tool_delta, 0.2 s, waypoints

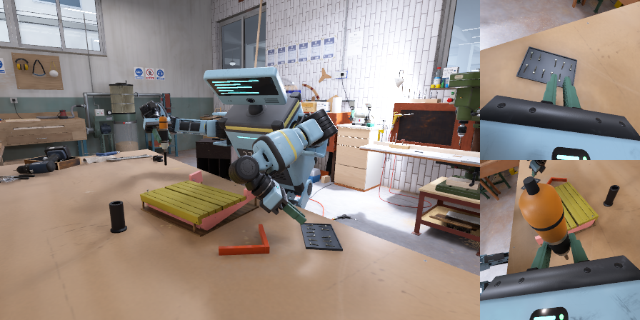R -324 167 1160, 48 57 -67, -81 -1 -58, 35. L 167 323 706, 76 65 -5, -6 0 -100, 13. Base. Camera 1153, 0 22 98, 100 0 0

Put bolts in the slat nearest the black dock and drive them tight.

R501500499500500500465 L488506539499507499500 B499500500
